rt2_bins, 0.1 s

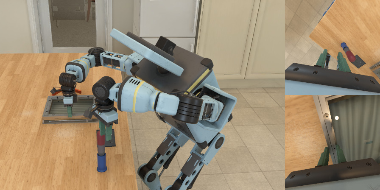R 441 -418 56, 1 0 -100, -51 -86 0, 23. L 540 122 271, 0 1 -100, 0 -100 -1, 34. Base. Camera 1094 1048 1043, -54 -69 -48, -80 60 4

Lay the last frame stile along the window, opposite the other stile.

0 128 128 129 128 128 128 255 128 128 128 128 128 128 176 128 128 128
